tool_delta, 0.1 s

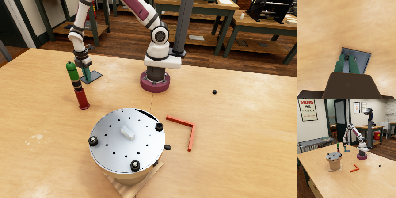R -316 533 707, 0 100 0, -88 0 47, 11. Camera 552, 3 69 72, 100 -5 0

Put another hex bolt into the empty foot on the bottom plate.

R500500500500500500489
